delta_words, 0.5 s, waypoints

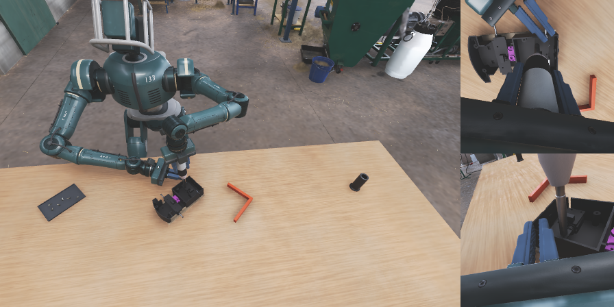R -157 796 548, 98 20 -9, -9 0 -100, 7. L -145 684 512, 0 100 1, 87 0 50, 37. Base. Camera 863, 5 75 65, 100 -6 0

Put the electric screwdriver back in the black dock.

R left 2 down 5 tipleft 1 open 1 L right 1 up 1 near 1 tipnear 1 ccw 18 close 35 B500500500
